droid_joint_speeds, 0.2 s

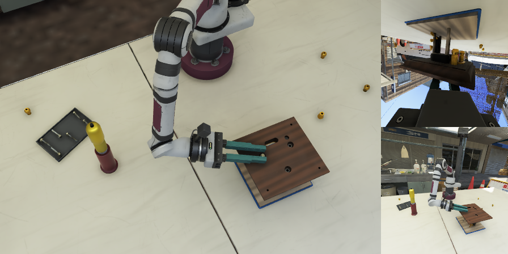R joints 43 63 98 40 108 -17, 408 -57 116, 47 88 -10, -88 48 0, 19. Camera 719 -395 1005, -45 21 -87, 43 90 0

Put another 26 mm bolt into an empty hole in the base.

[0.00, 0.00, 0.00, 0.00, 0.00, 0.00, 0.77]
